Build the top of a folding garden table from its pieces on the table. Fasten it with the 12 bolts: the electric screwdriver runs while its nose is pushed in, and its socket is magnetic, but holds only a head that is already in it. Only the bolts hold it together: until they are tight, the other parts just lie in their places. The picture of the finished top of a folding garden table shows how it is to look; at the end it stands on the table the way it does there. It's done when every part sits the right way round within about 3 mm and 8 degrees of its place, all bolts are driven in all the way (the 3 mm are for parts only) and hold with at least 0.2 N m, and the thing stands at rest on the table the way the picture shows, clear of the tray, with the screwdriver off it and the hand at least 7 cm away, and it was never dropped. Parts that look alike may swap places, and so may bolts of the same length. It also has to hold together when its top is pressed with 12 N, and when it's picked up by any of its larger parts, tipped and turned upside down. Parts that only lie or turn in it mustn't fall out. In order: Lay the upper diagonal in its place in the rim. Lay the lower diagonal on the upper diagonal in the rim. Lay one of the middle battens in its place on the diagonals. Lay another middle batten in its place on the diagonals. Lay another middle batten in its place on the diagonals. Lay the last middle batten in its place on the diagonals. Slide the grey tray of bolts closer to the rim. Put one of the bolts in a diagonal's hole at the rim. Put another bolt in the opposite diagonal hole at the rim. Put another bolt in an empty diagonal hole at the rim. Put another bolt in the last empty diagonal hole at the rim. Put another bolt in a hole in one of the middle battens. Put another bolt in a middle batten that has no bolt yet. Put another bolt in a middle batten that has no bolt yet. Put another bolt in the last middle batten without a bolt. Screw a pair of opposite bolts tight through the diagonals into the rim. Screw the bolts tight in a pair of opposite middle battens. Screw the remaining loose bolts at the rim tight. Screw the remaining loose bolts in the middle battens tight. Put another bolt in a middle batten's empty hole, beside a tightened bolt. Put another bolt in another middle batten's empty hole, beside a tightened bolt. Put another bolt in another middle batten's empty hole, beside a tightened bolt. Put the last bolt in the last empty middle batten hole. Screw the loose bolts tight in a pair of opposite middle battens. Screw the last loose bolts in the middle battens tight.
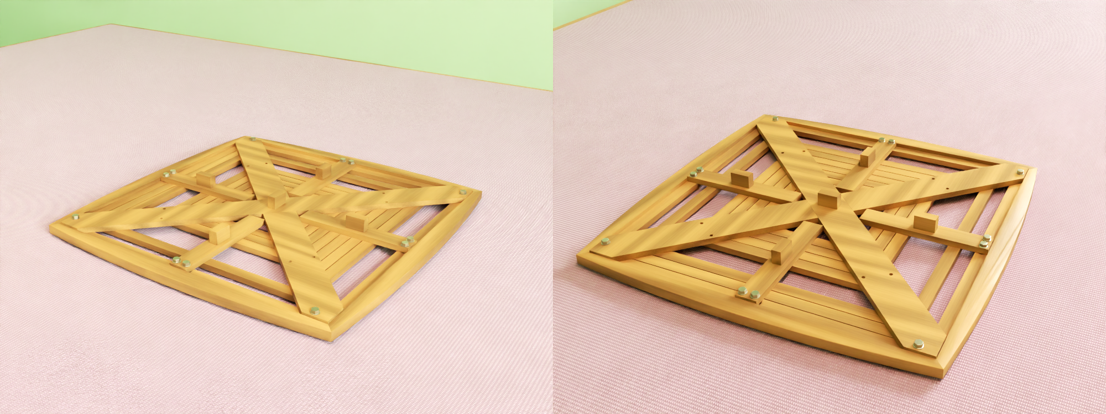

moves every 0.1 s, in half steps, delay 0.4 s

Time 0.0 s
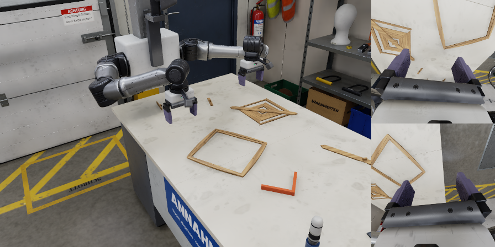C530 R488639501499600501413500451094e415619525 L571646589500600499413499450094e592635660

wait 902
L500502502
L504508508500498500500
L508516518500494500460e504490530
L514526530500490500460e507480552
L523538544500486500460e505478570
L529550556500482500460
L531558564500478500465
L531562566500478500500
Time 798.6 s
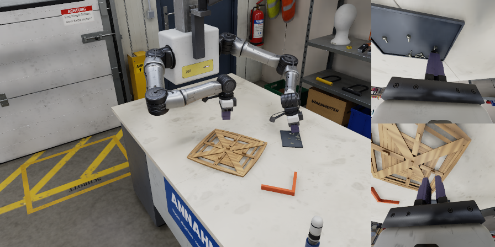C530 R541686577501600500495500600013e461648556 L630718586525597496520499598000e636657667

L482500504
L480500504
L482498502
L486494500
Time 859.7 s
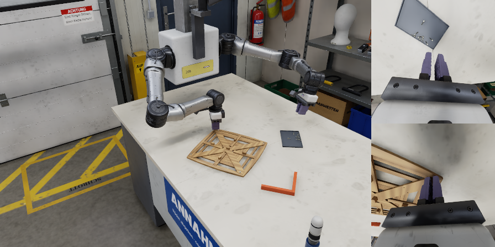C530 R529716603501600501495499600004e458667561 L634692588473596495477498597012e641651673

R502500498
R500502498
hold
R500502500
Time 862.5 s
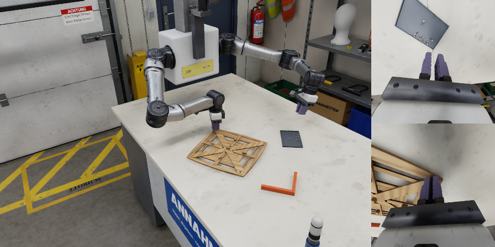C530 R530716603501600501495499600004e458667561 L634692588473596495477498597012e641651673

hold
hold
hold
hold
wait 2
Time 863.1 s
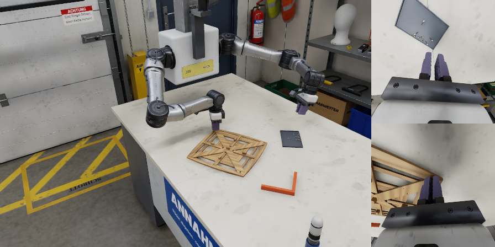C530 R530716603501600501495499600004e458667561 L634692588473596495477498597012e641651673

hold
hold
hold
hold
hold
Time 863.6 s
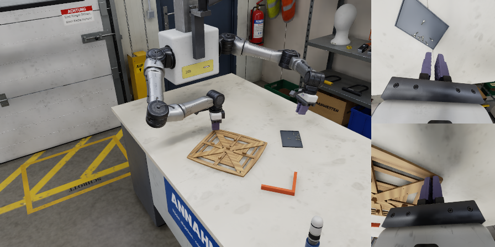C530 R530716603501600501495499600004e458667561 L634692588473596495477498597012e641651673

hold
hold
hold
hold
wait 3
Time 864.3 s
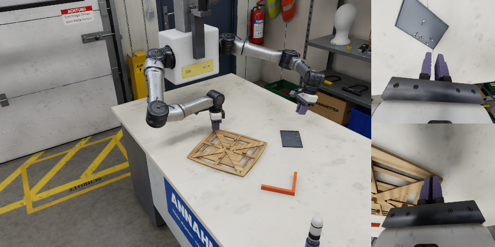C530 R530716603501600501495499600004e458667561 L634692588473596495477498597012e641651673

hold
hold
hold
hold
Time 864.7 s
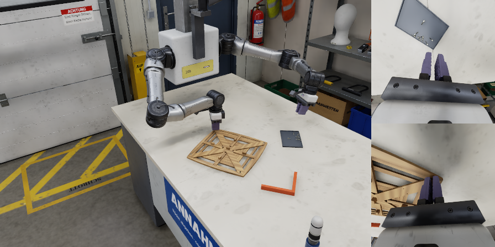C530 R530716603501600501495499600004e458667561 L634692588473596495477498597012e641651673

hold
hold
hold
hold
hold
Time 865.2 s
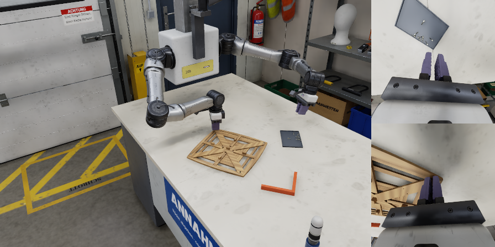C530 R530716603501600501495499600004e458667561 L634692588473596495477498597012e641651673

hold
hold
hold
hold
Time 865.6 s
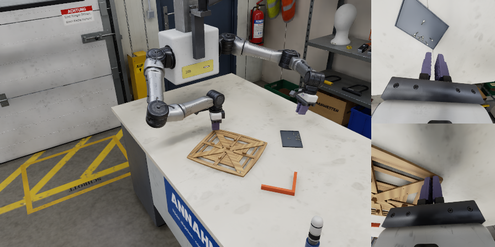C530 R530716603501600501495499600004e458667561 L634692588473596495477498597012e641651673

hold
hold
L500502498500502498500
R500502500 L496506494498506494500
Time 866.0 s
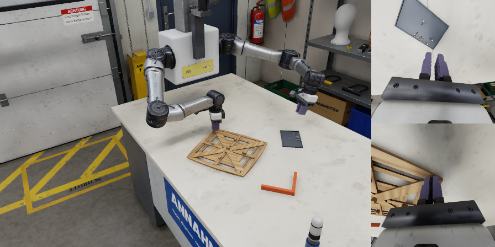C530 R530716603501600501495499600004e458667561 L634692588473596495477498597012e641651673

R498504500 L490512486496512488510
R500504500 L486524476496524478500e492496478
R500506500 L480534466496536468500
L473540456495544460500
L471546452499548456500
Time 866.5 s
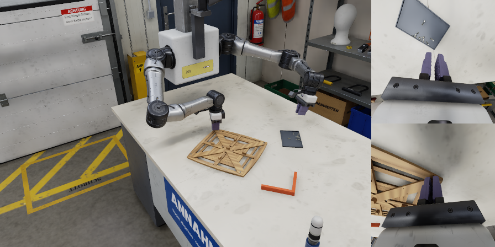C530 R530717603501600501495499600004e458667561 L633693587476597495480500598012e640651673

R498502498 L473550458501544460500
R496502500 L480550468502534468500
L488546482502522480500
R500502502 L494538490500510490500
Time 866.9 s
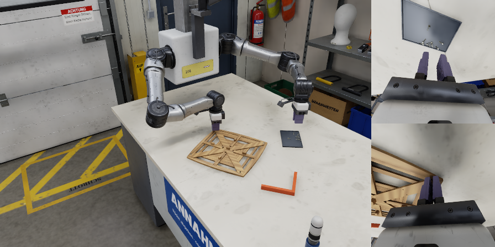C530 R530717603501600501495499600004e458667561 L628701580500600495510505599022e637651666

R502502502 L496528496500504496500
L500518500
hold
R504502500
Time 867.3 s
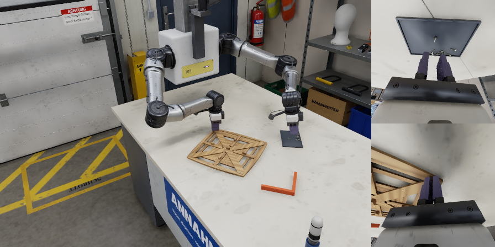C530 R529717603501600501495499600004e458667561 L624713574520598494533499594022e631655657

R502502500
R502502500500500500515
R502502500500500500507
L500500500
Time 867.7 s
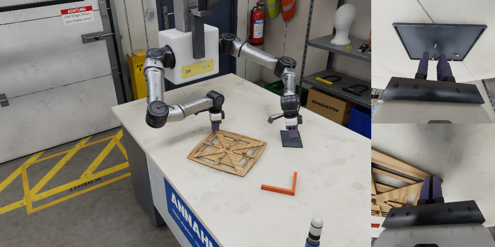C530 R529717603500600501495499600004e458667561 L624715574521598494533499594022e631656657

hold
hold
hold
hold
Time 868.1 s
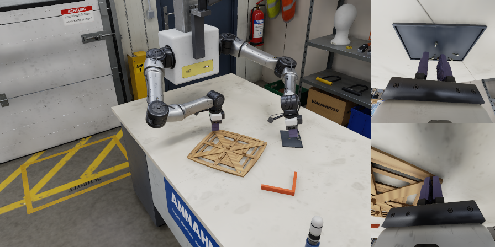C530 R529717603500600501495499600004e458667561 L624715574521598494533499594022e631656657

hold
R500498500
R500494500
R500490500
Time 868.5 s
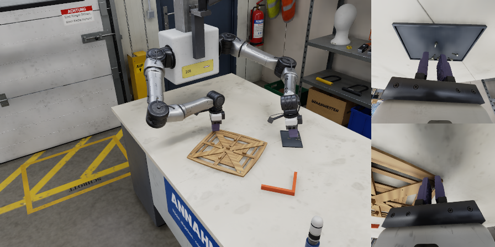C530 R529718603500600501495499600011e458668561 L624715574521598494533499594022e631656657

R500478498
R500462496500500500504
R504450488
R512442476
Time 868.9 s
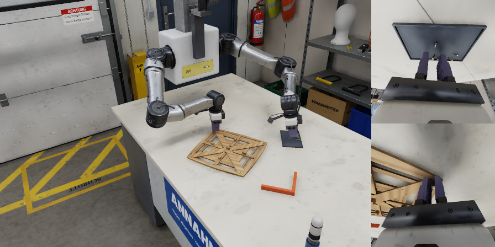C530 R529717603500600501495499600011e458667561 L624715574521598494533499594022e631656657

R519442458
R527444446
R529446438500500500497
R529448436
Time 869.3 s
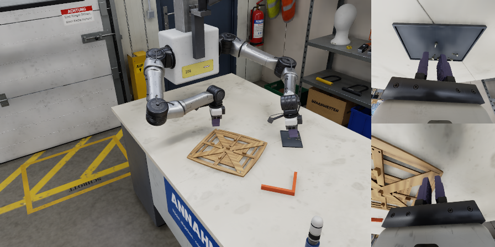C530 R530708601500600501495499600012e458663560 L624715574521598494533499594022e631656657

R527450438
R523456446
R517468460
R512482476
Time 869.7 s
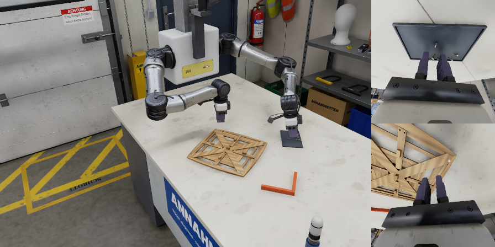C530 R536695589500600501495499600015e459655557 L624715574521598494533499594022e631656657

R504492490
hold
R500500500
hold
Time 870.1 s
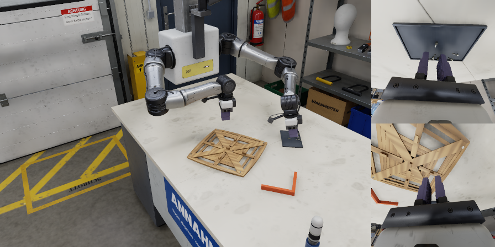C530 R540687578500600501495499600012e461648556 L624715573521598494533499594022e631656657

hold
hold
hold
hold
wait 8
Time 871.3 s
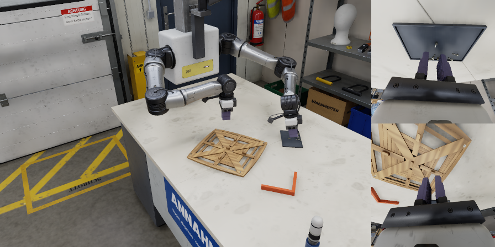C530 R540686577501600501495499600012e461648556 L624715574521598494533499594022e631656657

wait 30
L500502500500500500487
L500508502
L500514502
L500518502500498500500
L500518500
L500516498
L500512500
L500510500
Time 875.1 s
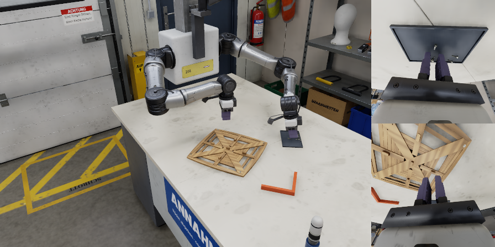C530 R541686577501600501495499600012e461648556 L624717574521598494533499594010e630657657

hold
hold
L502500500500500500493
hold
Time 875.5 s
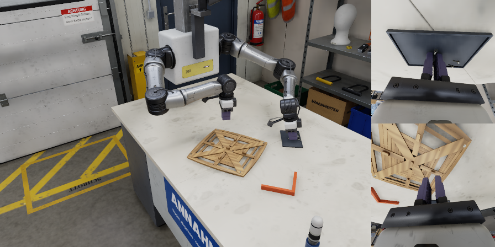C530 R540686577501600501495499600012e461648556 L624720574521598494533499595007e630659656

hold
hold
hold
hold
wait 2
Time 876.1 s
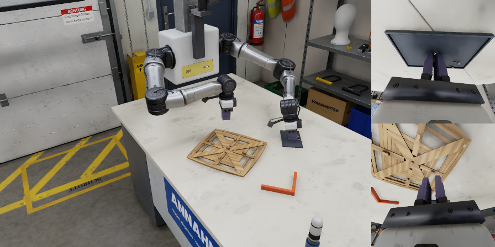C530 R540686577501600501495499600012e461648556 L624721574521598494533499595005e629659656

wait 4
L498496500
L498490500
L500486500
L502484500
L500486500
hold
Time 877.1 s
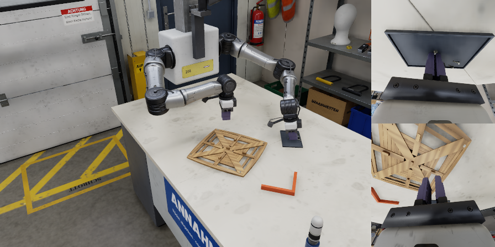C530 R540686577501600501495499600012e461648556 L624721574521598494533499595002e629659656

hold
L500500500
hold
hold
